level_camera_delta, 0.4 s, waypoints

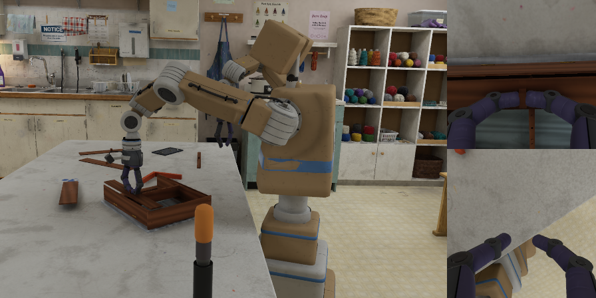R 13 352 1625, 0 100 0, 60 0 80, 26, tips 0 -21 146, 0 21 147. L -281 436 1206, 0 100 -5, -66 4 75, 1, tips 0 11 129, 0 -7 130. Base. Camera 506, 1 23 97, 100 -3 0

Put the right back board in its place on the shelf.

R500500500t500500500i500500500 L500502500500500500499t500490494i500517488 B500500500
